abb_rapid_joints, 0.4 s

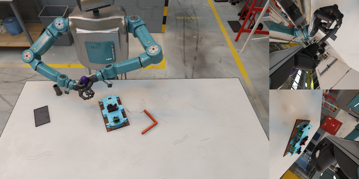R joints 50 52 -76 113 -55 9 24, 467 -56 138, 83 50 -26, -53 85 -6, 0, tips 19 41 106, 19 53 107, 7 45 62. L joints 95 28 -106 110 -27 -16 20, 513 -91 279, 85 -52 -13, 53 84 12, 0, tips 36 -64 103, 19 -35 72, 5 -35 71. Torso joints 293. Base. Camera 1229 234 1148, -64 0 -77, 1 100 -1
T_ROB_R: MoveAbsJ [49.6,52.3,-75.8,112.9,-55.3,8.8,23.5], vmax, fine, tool0;
T_ROB_R: g_MoveTo 0.0;
T_ROB_R: Set_thumb [18.6,40.8,105.5];
T_ROB_R: Set_index [19.0,53.3,106.9];
T_ROB_R: Set_middle [6.9,44.9,62.3];
T_ROB_L: MoveAbsJ [95.1,27.8,-106.3,110.3,-26.8,-16.1,20.3], vmax, fine, tool0;
T_ROB_L: g_MoveTo 0.0;
T_ROB_L: Set_thumb [35.9,-64.3,102.5];
T_ROB_L: Set_index [19.4,-35.4,71.6];
T_ROB_L: Set_middle [5.3,-35.0,70.9];
Set_torso [293.2];
Set_base [0.0,0.0,0.0];

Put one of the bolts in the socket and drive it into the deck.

T_ROB_R: MoveAbsJ [54.7,53.6,-80.8,114.7,-56.6,6.4,26.6], vmax, fine, tool0;
T_ROB_R: g_MoveTo 0.3;
T_ROB_R: Set_thumb [19.5,45.7,102.6];
T_ROB_R: Set_index [20.0,49.6,105.6];
T_ROB_R: Set_middle [6.9,45.0,62.2];
T_ROB_L: MoveAbsJ [95.6,27.7,-106.6,110.4,-26.3,-16.0,20.5], vmax, fine, tool0;
T_ROB_L: Set_thumb [33.6,-75.0,95.6];
T_ROB_L: Set_index [21.5,-46.3,54.6];
T_ROB_L: Set_middle [6.0,-42.2,51.6];
